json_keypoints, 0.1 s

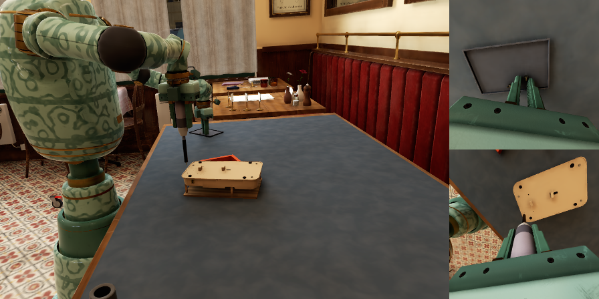R 373 -152 219, 0 2 -100, 94 -35 -1, 33. L 418 487 17, 0 0 -100, 42 -91 0, 14. Base. Camera 474 -1170 465, 2 95 -31, 100 -4 -6
{"right": {"points": [373.2, -154.1, 339.2, 348.3, -142.5, 219.4, 398.3, -160.9, 219.1]}, "left": {"points": [418.4, 487.0, 137.1, 425.3, 471.8, 17.0, 410.9, 502.7, 17.1]}, "base": [0.0, 0.0, 0.000]}

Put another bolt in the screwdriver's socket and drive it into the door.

{"right": {"points": [373.0, -154.2, 340.1, 352.8, -144.3, 220.2, 393.6, -159.3, 220.0]}, "left": {"points": [418.8, 486.1, 139.6, 425.9, 473.8, 19.5, 411.1, 498.9, 19.6]}, "base": [0.1, 0.2, 0.000]}
